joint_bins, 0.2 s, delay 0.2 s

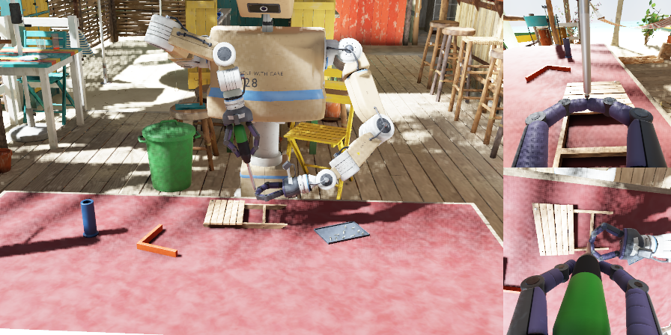R joints 114 11 -109 107 -57 16 99, 348 -56 242, 0 20 -98, 0 98 20, 28, tips 0 -22 146, 0 22 146. L joints 35 24 -64 74 -37 25 112, 350 -24 97, 0 -97 -25, -100 0 0, 0, tips 0 7 129, 0 -6 130. Torso joints 540. Base. Camera 1936 49 828, -93 -5 -37, -5 100 0

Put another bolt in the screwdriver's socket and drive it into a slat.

127 128 127 128 128 126 128 26 128 128 128 128 128 128 128 128 128 128 128 128 128 0 128 128 128 128 128 128 128 128 128 128
